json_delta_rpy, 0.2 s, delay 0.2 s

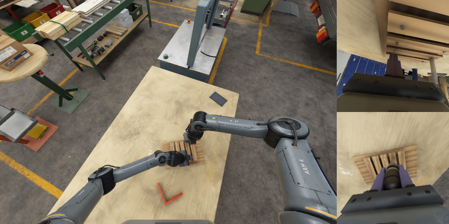R 386 -143 154, 0 -1 -100, 13 -99 1, 35. L 279 -160 57, 8 -64 -76, 99 13 0, 0. Base. Head 0 64. Camera 222 0 929, 44 0 -90, 0 -100 0

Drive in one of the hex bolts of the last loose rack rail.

{"right": {"position": {"x": 0.1, "y": -0.1, "z": 2.5}, "grip": 0.00}}
